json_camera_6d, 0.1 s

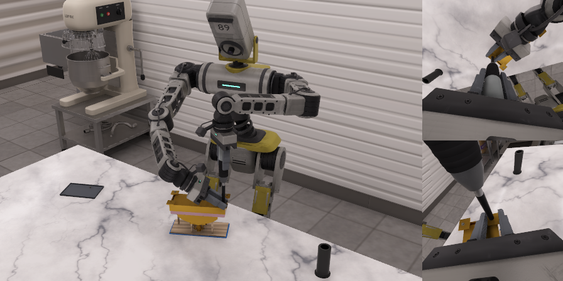R 40 209 1730, 85 52 10, -14 41 -90, 25. L 39 75 1672, 1 91 41, -36 -38 85, 31. Base. Camera 1031, -2 -91 -41
{"right": {"position": [0.040, 0.209, 1.730], "rotation": [0.511, -0.749, -0.420, -0.143, 0.408, -0.902], "gripper": 0.025}, "left": {"position": [0.039, 0.075, 1.672], "rotation": [-0.934, 0.153, -0.323, -0.358, -0.377, 0.854], "gripper": 0.031}, "base": [0.000, 0.000, 0.000]}

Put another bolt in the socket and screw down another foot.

{"right": {"position": [0.040, 0.209, 1.730], "rotation": [0.511, -0.750, -0.420, -0.144, 0.408, -0.902], "gripper": 0.039}, "left": {"position": [0.039, 0.075, 1.672], "rotation": [-0.934, 0.154, -0.323, -0.358, -0.378, 0.854], "gripper": 0.021}, "base": [0.000, 0.000, 0.000]}
